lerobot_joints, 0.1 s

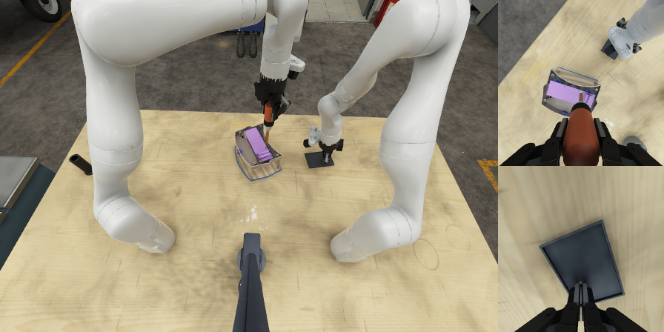R joints 14 38 2 119 20 30 48, 423 -309 30, -4 -20 -98, 98 -20 0, 2. L joints 38 30 -15 68 7 84 -5, 414 -42 310, 0 0 -100, -73 -68 0, 36. Camera -93 3 810, 51 2 -86, 5 -100 0
{"right_j1.pos": 13.9, "right_j2.pos": 37.6, "right_j3.pos": 2.1, "right_j4.pos": 118.5, "right_j5.pos": 19.8, "right_j6.pos": 30.2, "right_j7.pos": 48.4, "right_grip.pos": 2, "left_j1.pos": 37.7, "left_j2.pos": 29.7, "left_j3.pos": -15.1, "left_j4.pos": 67.7, "left_j5.pos": 7.3, "left_j6.pos": 83.7, "left_j7.pos": -4.9, "left_grip.pos": 42}

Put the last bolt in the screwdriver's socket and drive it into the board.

{"right_j1.pos": 14.0, "right_j2.pos": 37.7, "right_j3.pos": 2.1, "right_j4.pos": 118.6, "right_j5.pos": 19.8, "right_j6.pos": 30.2, "right_j7.pos": 48.5, "right_grip.pos": 0, "left_j1.pos": 37.7, "left_j2.pos": 29.6, "left_j3.pos": -15.1, "left_j4.pos": 67.5, "left_j5.pos": 7.3, "left_j6.pos": 83.9, "left_j7.pos": -4.9, "left_grip.pos": 24}
